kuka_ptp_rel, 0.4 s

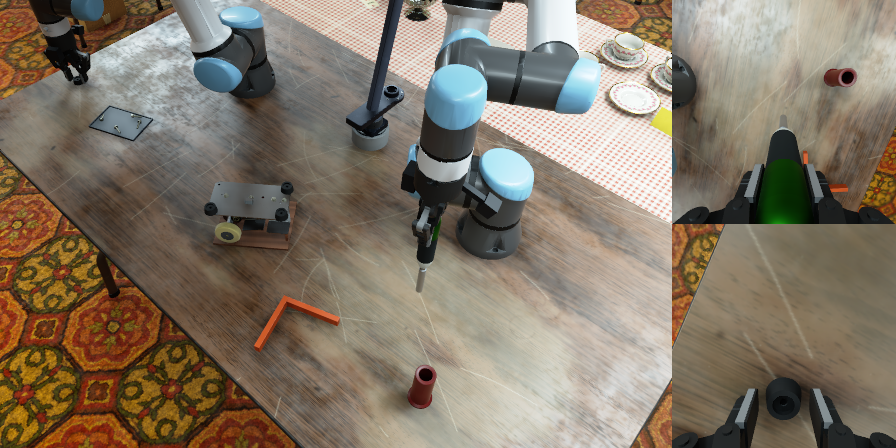R joints -63 19 120 140 90 -92, 408 -797 789, 0 0 -100, -49 87 0, 41. L joints -29 -28 112 84 90 -103, 381 441 1102, 0 0 -100, 96 27 0, 31. Camera 925 739 1859, -46 -43 -78, -68 73 0

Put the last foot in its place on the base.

R: PTP_REL {A1 0.00, A2 0.07, A3 -0.02, A4 -0.03, A5 -0.01, A6 0.01}
R: GRIP(0.8)
L: GRIP(1.0)
